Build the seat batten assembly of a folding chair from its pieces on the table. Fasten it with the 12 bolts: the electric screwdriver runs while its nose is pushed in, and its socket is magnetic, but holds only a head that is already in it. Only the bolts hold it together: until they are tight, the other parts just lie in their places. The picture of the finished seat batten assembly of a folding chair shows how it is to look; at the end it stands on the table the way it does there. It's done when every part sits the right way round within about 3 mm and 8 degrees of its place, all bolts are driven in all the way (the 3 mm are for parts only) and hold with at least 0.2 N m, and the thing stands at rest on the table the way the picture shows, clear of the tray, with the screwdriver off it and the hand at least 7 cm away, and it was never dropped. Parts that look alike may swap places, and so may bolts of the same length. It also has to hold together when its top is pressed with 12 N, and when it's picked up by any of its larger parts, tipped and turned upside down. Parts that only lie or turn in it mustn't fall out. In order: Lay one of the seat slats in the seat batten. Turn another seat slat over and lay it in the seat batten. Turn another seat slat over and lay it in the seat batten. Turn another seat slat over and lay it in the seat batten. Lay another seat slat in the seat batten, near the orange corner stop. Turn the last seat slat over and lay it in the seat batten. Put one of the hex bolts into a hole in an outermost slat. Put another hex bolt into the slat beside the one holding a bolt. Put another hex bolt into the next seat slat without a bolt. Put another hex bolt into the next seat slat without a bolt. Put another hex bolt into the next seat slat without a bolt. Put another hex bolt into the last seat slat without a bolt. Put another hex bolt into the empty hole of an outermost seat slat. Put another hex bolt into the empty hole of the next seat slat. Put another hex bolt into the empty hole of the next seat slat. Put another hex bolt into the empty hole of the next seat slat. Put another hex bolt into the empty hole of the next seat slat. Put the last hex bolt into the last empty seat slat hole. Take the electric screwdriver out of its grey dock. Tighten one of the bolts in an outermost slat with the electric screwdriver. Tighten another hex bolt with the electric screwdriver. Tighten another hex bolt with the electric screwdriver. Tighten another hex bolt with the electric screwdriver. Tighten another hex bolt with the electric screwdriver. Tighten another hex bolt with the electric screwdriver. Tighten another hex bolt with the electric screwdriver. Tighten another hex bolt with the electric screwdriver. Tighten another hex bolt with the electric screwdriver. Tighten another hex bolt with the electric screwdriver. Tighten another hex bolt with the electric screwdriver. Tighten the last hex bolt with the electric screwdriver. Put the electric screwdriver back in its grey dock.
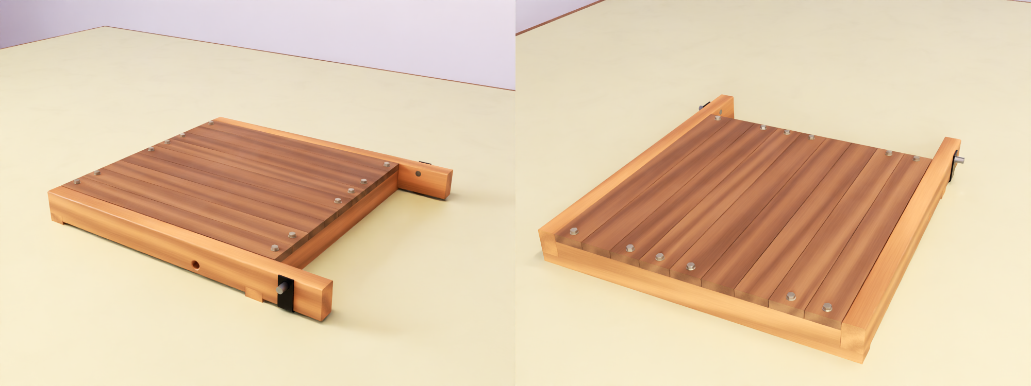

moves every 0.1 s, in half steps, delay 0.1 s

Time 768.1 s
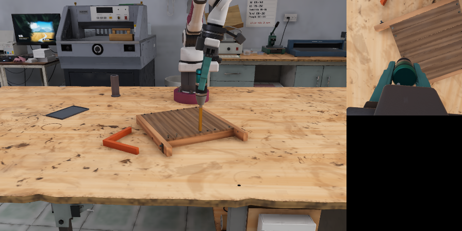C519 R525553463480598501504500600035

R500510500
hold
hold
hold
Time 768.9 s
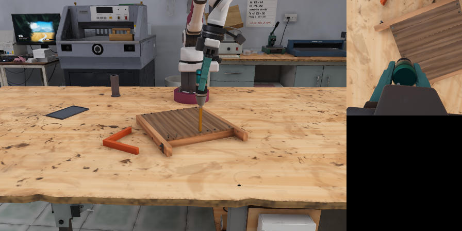C519 R525553463480598501504500600035

hold
hold
hold
hold
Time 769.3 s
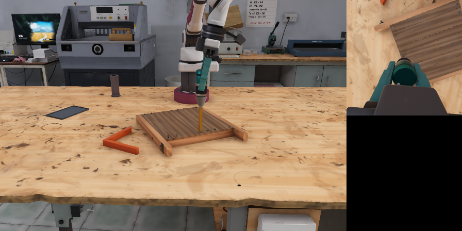C519 R525553463480598501504500600035

hold
hold
R498510501
hold
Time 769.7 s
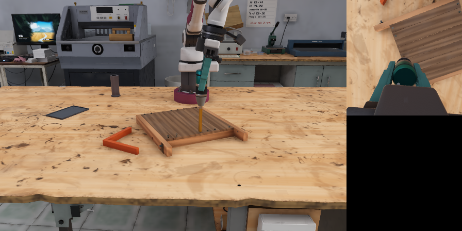C519 R525553463480598501504500600035

hold
hold
R500510500
hold
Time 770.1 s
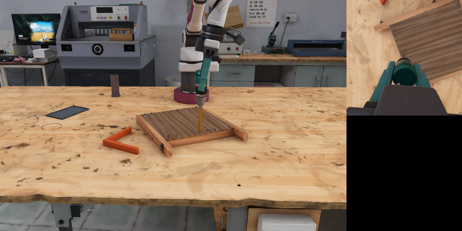C519 R525553463480598501504500600035

hold
hold
hold
R500510500
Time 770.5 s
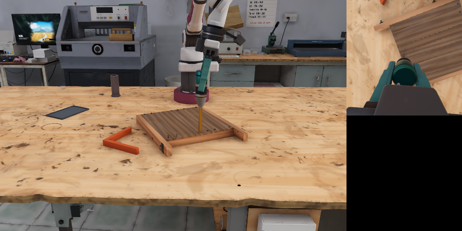C519 R525554463480598501504500600035

hold
hold
hold
hold
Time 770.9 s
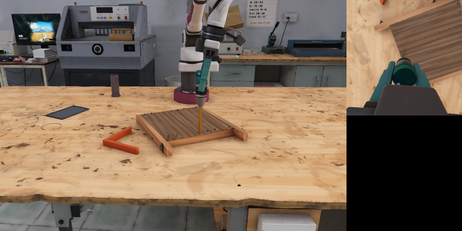C519 R525554463480598501504500600035

R500510500
hold
hold
hold
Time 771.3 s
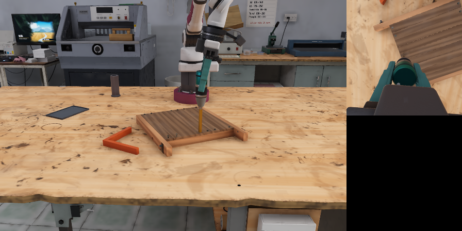C519 R525554463480598501504500600035

hold
hold
hold
hold
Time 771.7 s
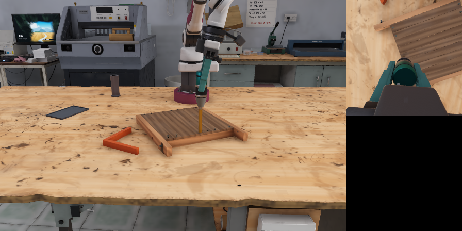C519 R525554463480598501503500600035

hold
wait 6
R496504500500500496500
R488496500499500491500
R480494502498500485500
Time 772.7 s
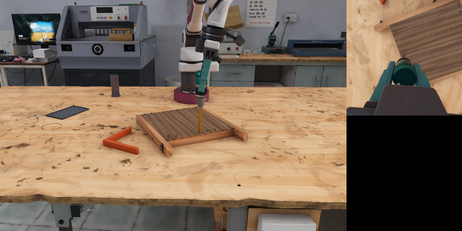C519 R525554463481598501504500600035

R470500504497500479500
R465504504496500474500
R464504505496502474500
R465506504497502476500
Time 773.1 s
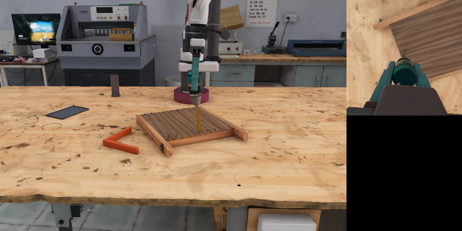C519 R519554464498600499504501600035

R465508504497500476500
R467508503497500479500
R470508504498500480500
R476498503497500488500
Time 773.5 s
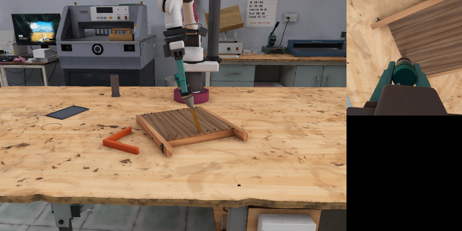C519 R512555465519598496505503600035

R487488501499500494500
R496480498501500502500
R501478495501500509500
R501476490501500518500
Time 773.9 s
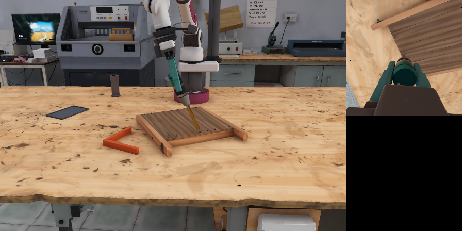C519 R509554465524597496505503600035

R497474483503502524500
R491480477504502530500
R484488473505500532500
R481494472504500530500
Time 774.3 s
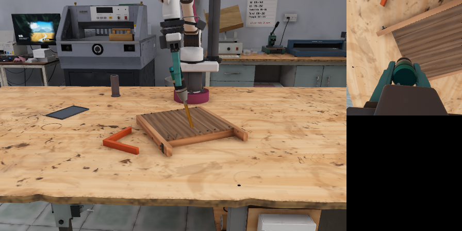C519 R508549462507600498505502600035

R482496474503500528500
R485498479501498525500
R489500486500498516500
R495500491501500509500
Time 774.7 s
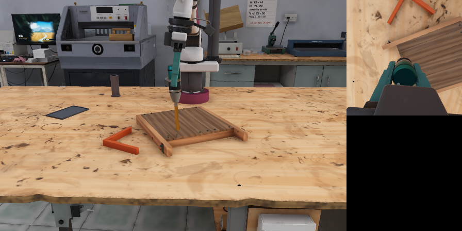C519 R504548456486599501505500600035

hold
hold
hold
hold
hold
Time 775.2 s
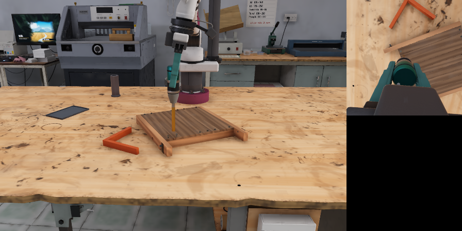C519 R504549455482598501505500600035

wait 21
R502498499
R506500499
R510502501
R512502500
R509502499
R504506500
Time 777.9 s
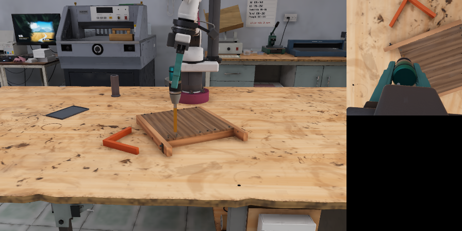C519 R505549455482598501505500600035

R503508501
R500508500
R500506500
R500506500
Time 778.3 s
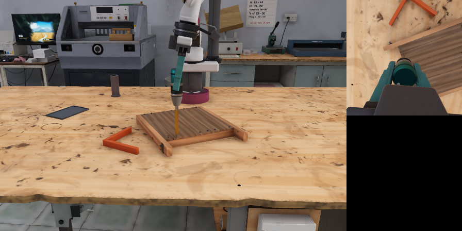C519 R506551455482598501504500600035

R500508500
R500510500
R498512501
R500512500
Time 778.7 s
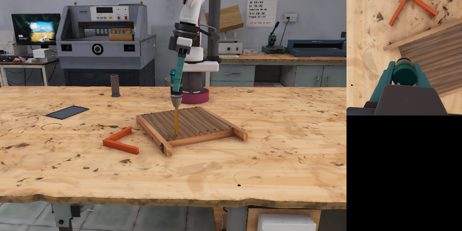C519 R506552455482598501505500600035

R500510500
R500510500
hold
R498510501
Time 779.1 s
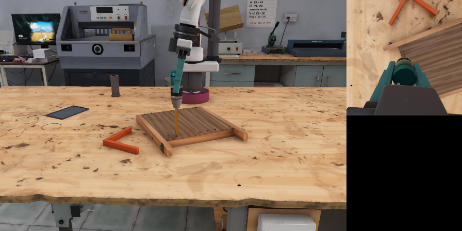C519 R506553455482598501504500600035

hold
hold
R500510500
hold
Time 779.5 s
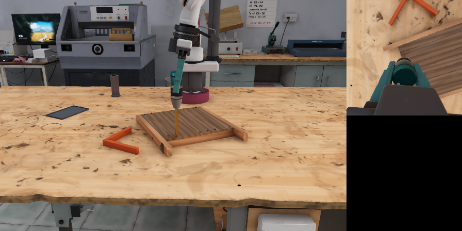C519 R506553455482598501504500600035

hold
hold
R500510500
hold
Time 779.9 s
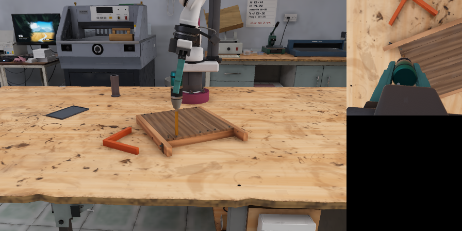C519 R506553455482598501505500600035

hold
R498510501
hold
hold
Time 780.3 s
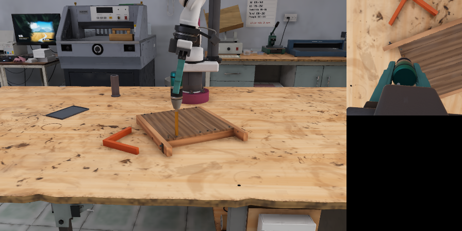C519 R506553455482598501504500600035

R500510500
hold
hold
hold
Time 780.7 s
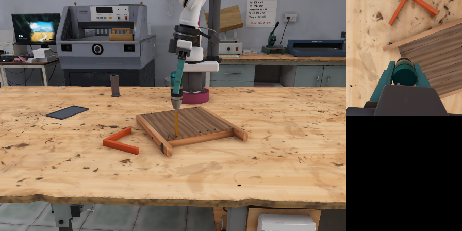C519 R506553455482598501504500600035

R500510500
hold
hold
hold
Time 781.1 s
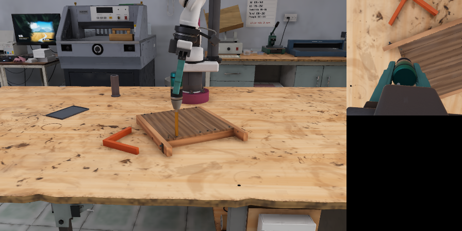C519 R506553455482598501504500600035

R498510501
hold
R500510500
hold
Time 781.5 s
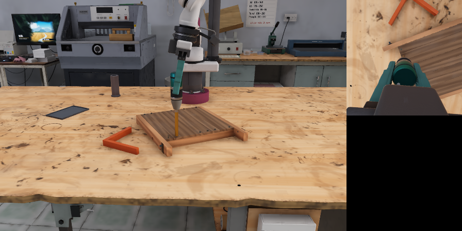C519 R506553455483598501504500600035

hold
R498510501
hold
hold
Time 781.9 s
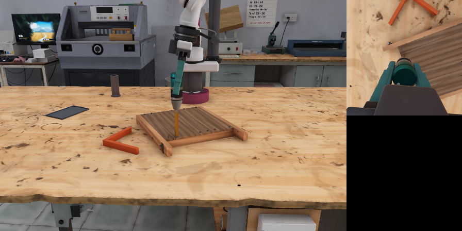C519 R506554455482598501504500600035

R500510500
hold
hold
R500510500
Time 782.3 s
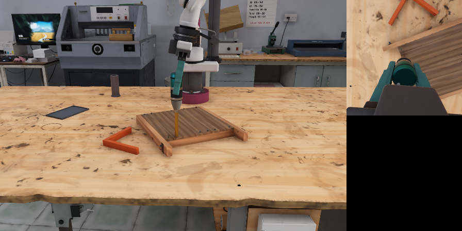C519 R506554455482598501504500600035

hold
hold
hold
hold
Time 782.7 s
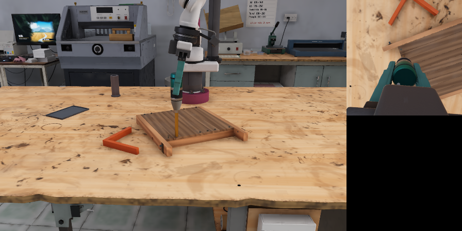C519 R506554455482598501504500600035

hold
hold
hold
hold
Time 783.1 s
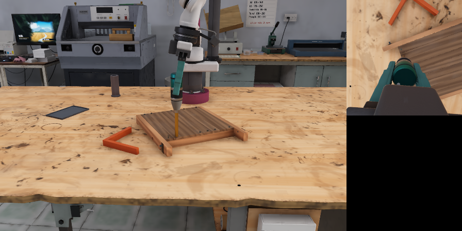C519 R506554455482598501504500600035

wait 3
R498506501
R493500500500500496500
R486494499498500489500
R473498502498500480500
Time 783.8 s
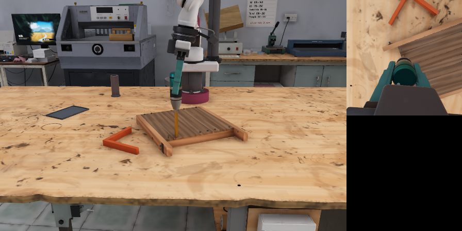C519 R505553455485599501504500600035

R467502503496500474500
R465504504496500474500
R465506504497500476500
R465506504496502474500
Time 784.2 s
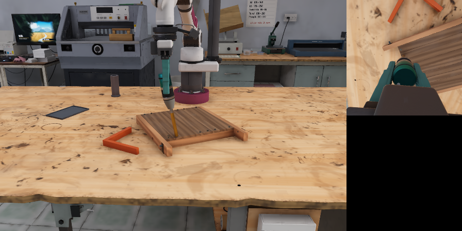C519 R499554456504600498504501600035

R465508504496502474500
R469506502497500479500
R473504502498500480500
R482492501497500488500
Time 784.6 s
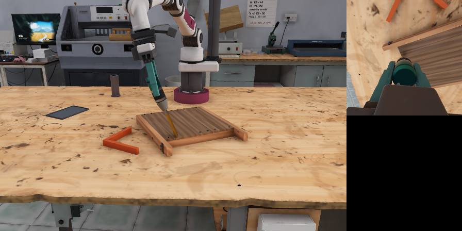C519 R492556456523597496505503600035

R491484501
R501480497501500506500
R506478494504500514500
R512476493503500521500
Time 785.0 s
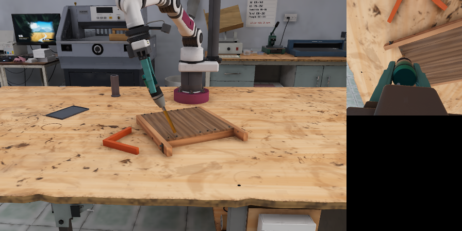C519 R491553456523597496505503600035

R515478491502500527500
R519482489502500531500
R522488489505500532500
R522494489504500530500
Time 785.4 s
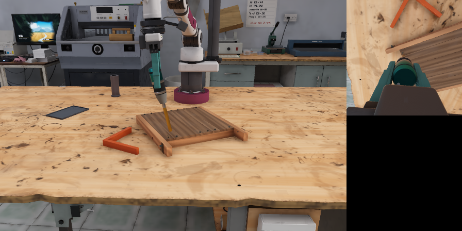C519 R494549454503600498504502600035

R518498491502500527500
R515498493502500520500
R510498497502500511500
R503500498500500504500
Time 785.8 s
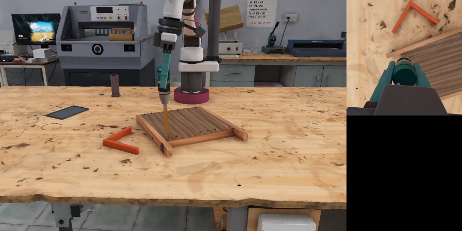C519 R497549453485599501504500600035

hold
hold
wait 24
R503498501
R507500500
